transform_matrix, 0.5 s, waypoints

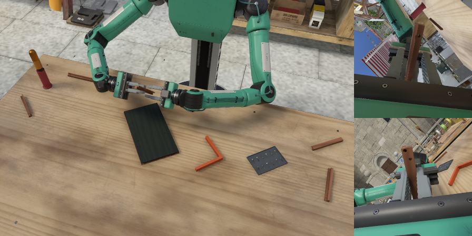R 612 -124 228, 11 98 19, 79 3 -61, 13. L 579 -108 186, -9 -98 -15, 79 2 -62, 30. Base. Camera 1424 278 1122, -61 -19 -77, -30 95 0
right matrix: 0.605 0.789 0.106 0.612 -0.213 0.032 0.977 -0.124 0.767 -0.614 0.187 0.228; gripper: 0.013
left matrix: -0.610 0.788 -0.090 0.579 0.175 0.023 -0.984 -0.108 -0.773 -0.616 -0.152 0.186; gripper: 0.030
base: 0.000 0.000 0.000

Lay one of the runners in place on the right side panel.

right matrix: 0.605 0.789 0.106 0.612 -0.212 0.031 0.977 -0.124 0.767 -0.614 0.187 0.228; gripper: 0.000
left matrix: -0.608 0.787 -0.099 0.579 0.181 0.016 -0.983 -0.108 -0.773 -0.616 -0.152 0.186; gripper: 0.000
